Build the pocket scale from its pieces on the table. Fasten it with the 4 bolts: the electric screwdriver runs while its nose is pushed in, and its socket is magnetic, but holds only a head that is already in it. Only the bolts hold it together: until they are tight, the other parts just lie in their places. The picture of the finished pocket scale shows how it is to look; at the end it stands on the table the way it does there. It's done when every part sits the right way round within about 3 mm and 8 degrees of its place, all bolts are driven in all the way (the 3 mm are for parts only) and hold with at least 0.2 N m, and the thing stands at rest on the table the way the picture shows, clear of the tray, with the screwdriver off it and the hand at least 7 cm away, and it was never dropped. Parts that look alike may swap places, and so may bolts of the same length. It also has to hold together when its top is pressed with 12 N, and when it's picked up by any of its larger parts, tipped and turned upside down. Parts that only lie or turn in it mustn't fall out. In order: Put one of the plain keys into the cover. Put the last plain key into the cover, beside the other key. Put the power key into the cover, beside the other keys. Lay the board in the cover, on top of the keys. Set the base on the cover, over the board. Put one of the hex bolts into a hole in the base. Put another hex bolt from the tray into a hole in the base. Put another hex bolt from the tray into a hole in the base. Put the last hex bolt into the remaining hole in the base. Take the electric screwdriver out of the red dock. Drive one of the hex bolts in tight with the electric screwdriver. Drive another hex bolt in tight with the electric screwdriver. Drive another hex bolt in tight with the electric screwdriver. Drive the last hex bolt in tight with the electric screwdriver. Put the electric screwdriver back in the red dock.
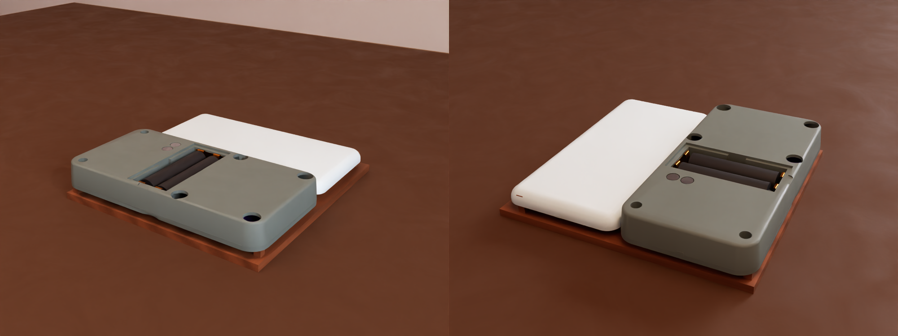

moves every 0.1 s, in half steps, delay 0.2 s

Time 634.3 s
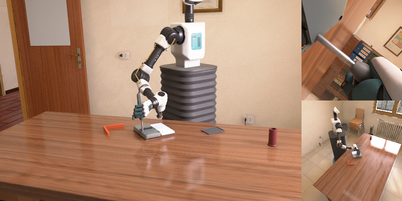C514 R464630675401513491511514402000t535564603i520538568m505536568r491533563l478531561e478595771

hold
hold
hold
hold
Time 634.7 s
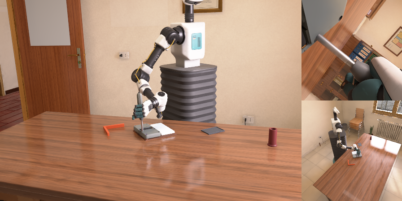C514 R464630675401513491511514402000t535564603i520538568m505536568r491533564l478531561e478595771

hold
hold
hold
hold
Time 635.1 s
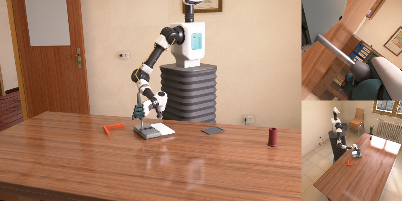C514 R463630675401513491511514402000t535564603i520538568m505536568r491533564l478531561e478595771

hold
hold
Rr498510488
hold
